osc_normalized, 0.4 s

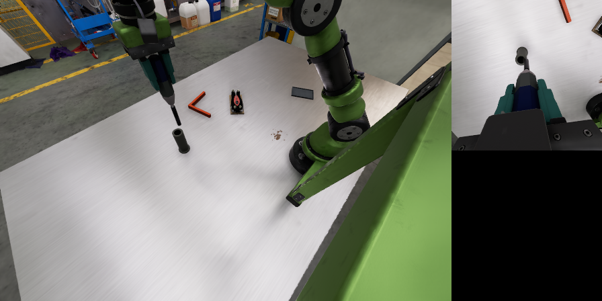R 400 314 302, 0 0 -100, -10 -100 0, 34. Camera 29 451 532, 38 -38 -84, -70 -71 0

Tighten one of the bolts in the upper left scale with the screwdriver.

[-0.006, -0.511, 0.068, 0.002, 0.002, 0.407, 0.99]
